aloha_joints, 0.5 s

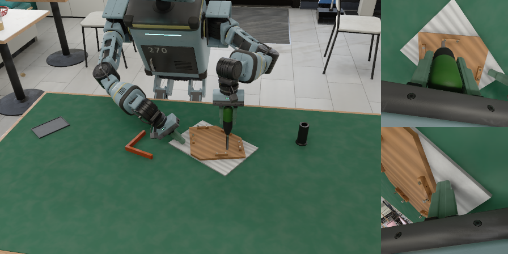R joints 96 -1 -78 56 94 -59 38, 555 152 781, -9 64 -76, 11 -76 -65, 0. L joints 108 45 -61 78 -106 103 33, 615 347 942, 10 1 -99, 7 -100 0, 36. Torso joints 367. Base. Camera 1769 449 1752, -79 -17 -59, -18 98 -4
[1.889, 0.779, -1.069, 1.368, -1.846, 1.806, 0.574, 0.33, 1.681, -0.015, -1.361, 0.983, 1.648, -1.027, 0.659, 0.00, 0.367, 0.000, 0.000, 0.000]

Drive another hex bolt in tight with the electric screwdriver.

[1.845, 0.930, -1.037, 1.479, -1.804, 1.806, 0.539, 0.21, 1.676, -0.021, -1.366, 0.970, 1.646, -1.029, 0.654, 0.00, 0.367, 0.000, 0.000, 0.000]
